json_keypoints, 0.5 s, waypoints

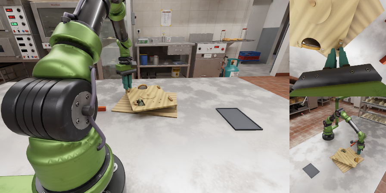R 506 -48 57, 0 0 -100, -64 77 0, 14. Camera -174 -122 314, 90 -2 -43, -3 -100 -1
{"arm": {"points": [505.8, -48.1, 177.2, 517.0, -61.3, 57.3, 495.4, -35.4, 57.2]}}

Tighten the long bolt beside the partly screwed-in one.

{"arm": {"points": [501.3, -45.2, 177.7, 519.6, -47.9, 57.7, 483.0, -44.1, 57.7]}}
